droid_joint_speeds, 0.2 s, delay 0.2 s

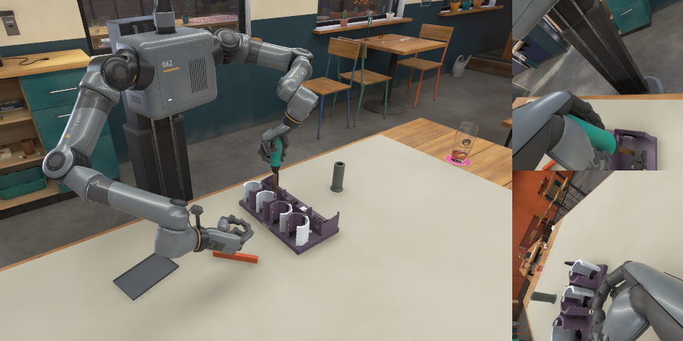R joints 11 49 -23 92 116 -56 30, 507 -154 109, -33 94 -12, 84 23 -50, 0, tips 18 38 107, 24 49 109, 6 44 68, -13 41 60. L joints 50 62 -55 121 106 -85 -87, 407 121 166, 13 -1 -99, 86 50 10, 28, tips 17 -26 123, 26 -70 124, 6 -70 124, -14 -43 56. Torso joints 683. Base. Camera 1042 -695 731, -57 64 -51, 75 66 -1

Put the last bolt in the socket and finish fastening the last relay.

[-0.51, -0.08, 0.06, 0.41, 0.01, 0.59, 0.11, 1.00, 0.000, 0.000, 0.000, 0.000, 0.000, 0.000, 0.000, 0.000, 0.000, 0.000, 0.000, 0.000, 0.00, 0.00, 0.00, 0.00, 0.00, 0.00, 0.00, 0.87, 0.000, 0.000, 0.000, 0.000, 0.000, 0.000, 0.000, 0.000, 0.000, 0.000, 0.000, 0.000, 0.000, 0.000, 0.000, 0.00]
